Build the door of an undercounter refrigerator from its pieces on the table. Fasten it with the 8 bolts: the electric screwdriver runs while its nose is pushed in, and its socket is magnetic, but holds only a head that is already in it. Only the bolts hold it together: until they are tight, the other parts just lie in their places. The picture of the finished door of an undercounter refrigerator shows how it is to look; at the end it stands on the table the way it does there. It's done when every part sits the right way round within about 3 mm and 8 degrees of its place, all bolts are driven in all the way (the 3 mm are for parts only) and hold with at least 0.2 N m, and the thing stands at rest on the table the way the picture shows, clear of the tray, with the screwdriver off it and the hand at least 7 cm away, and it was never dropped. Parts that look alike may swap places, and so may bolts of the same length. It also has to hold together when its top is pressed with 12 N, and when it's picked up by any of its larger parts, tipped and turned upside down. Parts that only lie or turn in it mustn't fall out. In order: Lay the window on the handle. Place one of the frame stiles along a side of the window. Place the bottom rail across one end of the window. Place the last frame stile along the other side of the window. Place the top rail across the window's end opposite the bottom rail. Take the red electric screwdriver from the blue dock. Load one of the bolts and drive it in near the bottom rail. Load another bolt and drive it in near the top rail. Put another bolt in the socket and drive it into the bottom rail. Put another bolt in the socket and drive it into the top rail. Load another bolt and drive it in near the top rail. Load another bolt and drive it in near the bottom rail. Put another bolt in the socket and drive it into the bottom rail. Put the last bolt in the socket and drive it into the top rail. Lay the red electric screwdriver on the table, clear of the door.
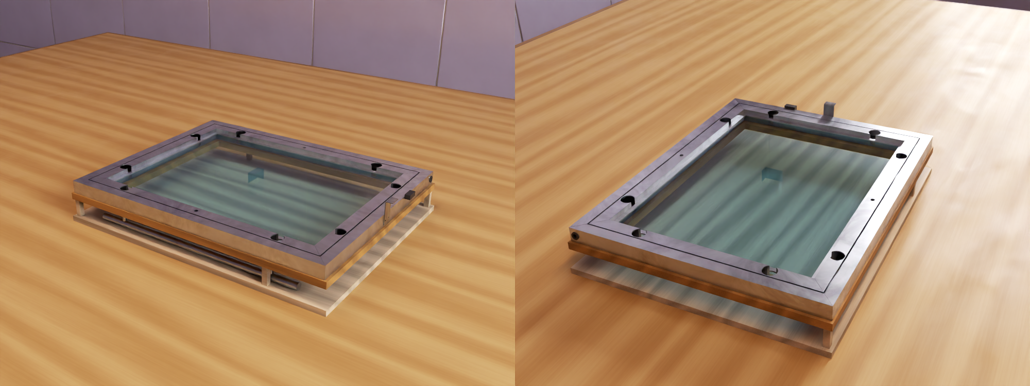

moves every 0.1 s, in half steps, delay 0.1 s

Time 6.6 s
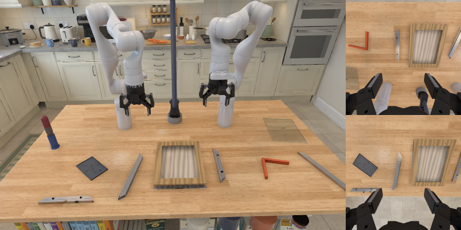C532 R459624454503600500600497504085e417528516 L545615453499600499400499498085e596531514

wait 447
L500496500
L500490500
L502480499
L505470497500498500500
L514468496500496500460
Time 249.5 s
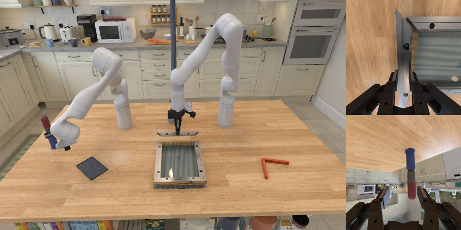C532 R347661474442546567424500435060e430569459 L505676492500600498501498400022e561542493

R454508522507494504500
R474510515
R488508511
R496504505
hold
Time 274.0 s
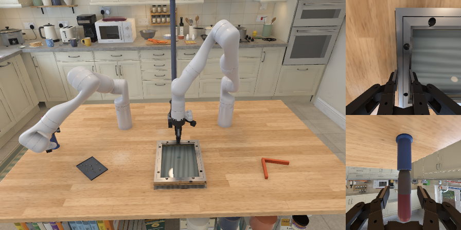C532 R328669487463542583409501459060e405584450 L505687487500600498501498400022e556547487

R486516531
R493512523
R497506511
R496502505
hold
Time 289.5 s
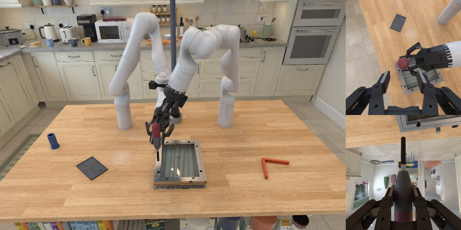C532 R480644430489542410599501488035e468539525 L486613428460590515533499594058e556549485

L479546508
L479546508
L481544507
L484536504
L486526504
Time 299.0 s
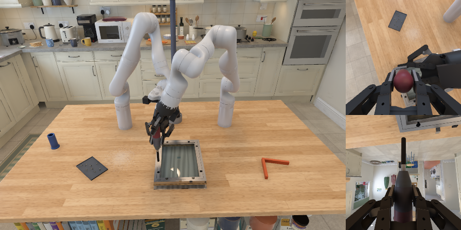C532 R481644429489541410599501488051e468539525 L479629431460590515533499594034e553550485

hold
hold
hold
hold
hold
R501500504
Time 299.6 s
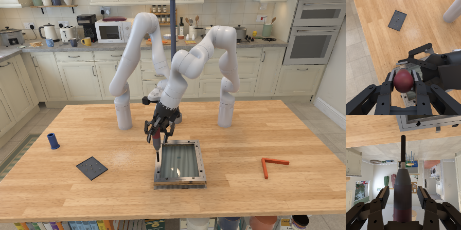C532 R480644429489541410599501488061e468539524 L479629430460590515533499594034e553550485

R501496511
R504490520
R505484531
R506482543502502501500
R501478552502502499500
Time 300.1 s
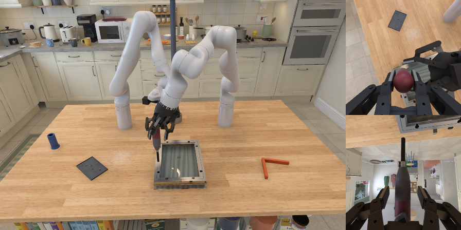C532 R481641436488542410599501488061e465537529 L479629430460590515533499594034e553550485

R491482552506506495525
R472492544509510492500
R451504529514516489500e454480515
R430516517519520485500
R417526506522524482500
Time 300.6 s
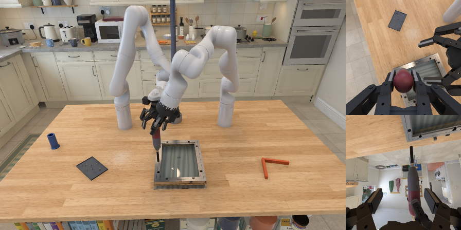C532 R472640446483551416597495478085e453531533 L479629430460590515533499594034e553550485

R406534499523526480500
R402538498525526478500
R402536500525526478500
R406534501525526478500
R415534499525524480500
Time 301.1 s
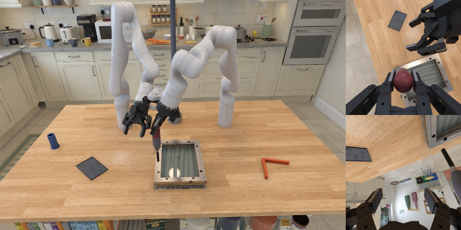C532 R447650446477571434587485453085e438527531 L479629430460590515533499594034e553550486

R421534499522522482500
R427530499519520485500
R433528501519518487500
R438528498517516486500
R442528499517516486500e471502472
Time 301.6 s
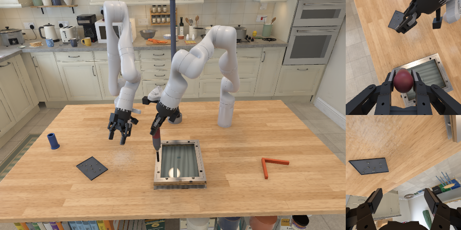C532 R429658446478585452575483436085e432527527 L479629430460590515533499594034e553550486

R443526502515516486500
R448524501514516488500e459502469
R446526500514516488500
R445528502517514486500
R443528502517514486500
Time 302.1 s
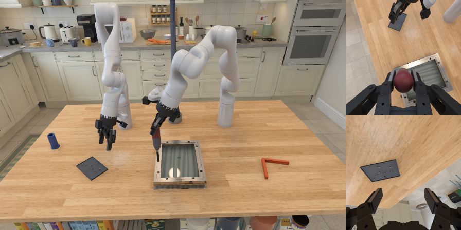C532 R414664446482593467563485424085e423528518 L479629430460590515533499594034e553550486

R441530501515516486500
R433536501517520484500
R425540500520522483500
R420544501522522482500
R418546500522522482500
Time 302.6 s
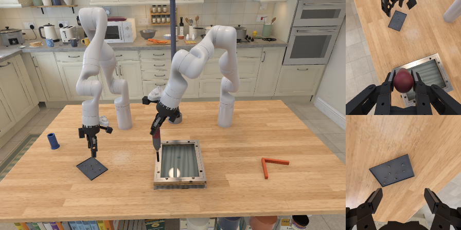C532 R397674446491598485547491412085e408533504 L479629430460590515533499594034e553550486

R429550499519520485500
R444550498514516488500
R466546500509510490500
R477538501506506495500
R492526500
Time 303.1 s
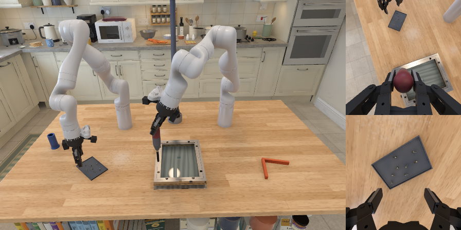C532 R384685446501600497535497406085e393543491 L479629430460590515533499594034e553550485

R496518501
hold
R499504502
hold
hold
hold
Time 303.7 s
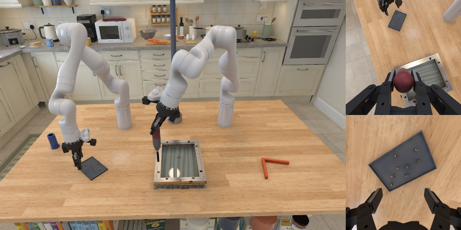C532 R383688446501600498535497406085e392544489 L479629430460590515533499594034e553550485

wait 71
R502496501500496500500
R501492502500488500460
R501488504500476500460
R500490508500464500460
R503492509500450500500
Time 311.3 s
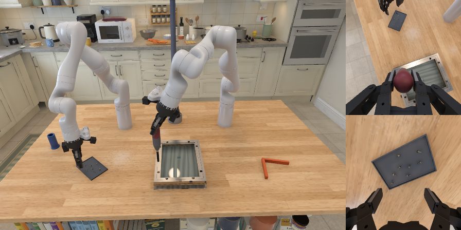C532 R384686447501600497550497413068e391543492 L479629430460590515533499594034e553550485

R501496511500440500460
R503500511500434500463
R501504511500434500500e479502508
R501510511501436498500
R501514511500440500500e465510504
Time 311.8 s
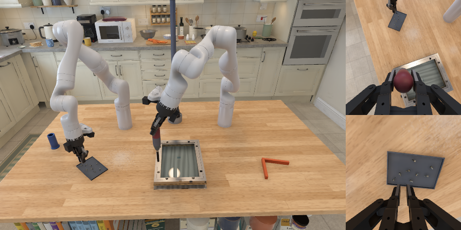C532 R383686449503600498589497455008e385543495 L479629430460590515533499594034e553550485

R502516509500452500500e461514505
R502514507500464500500e463514504
R499512504500480500500
R501510502500490500500e482510499
R500504500500496500500
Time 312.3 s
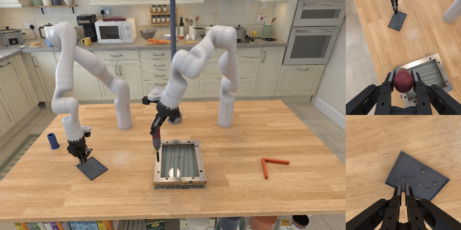C532 R383690451503600499598497482007e377546496 L479629430460590515533499594034e553550485

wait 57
R500500500500500500493
hold
hold
hold
hold
hold
hold
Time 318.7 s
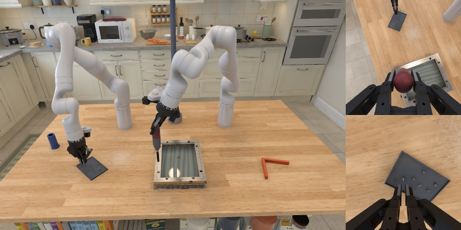C532 R383690451503600499598497483000e376547496 L479629430460590515533499594034e553550485

hold
hold
hold
R500500500500500500514
R500500500500500500508
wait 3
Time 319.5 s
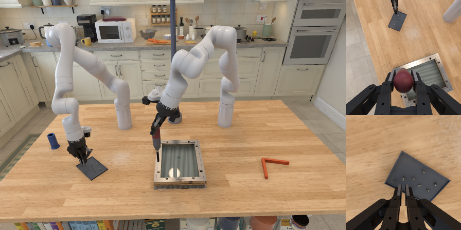C532 R383690451503600499598497483006e376547496 L479629430460590515533499594034e553550485

R500504500500502500500
R500510500500506500500
R499518502500510500500
R499522502500512500500
R499522504500510500500
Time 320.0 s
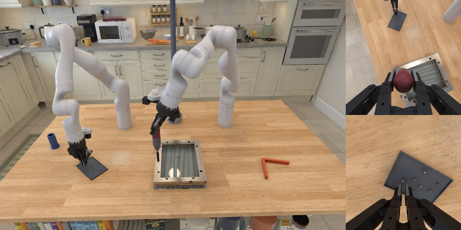C532 R383693451503600499597497477006e376548493 L479629430460590515533499594034e553550485

R500516500
R500512500500502500500
R500510500
R500508500
R500506500
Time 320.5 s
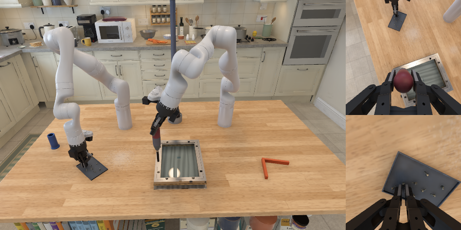C532 R383696451503600499597497474006e376550491 L479629430460590515533499594034e553550485

hold
R500504500
hold
hold
R500504500500500500495
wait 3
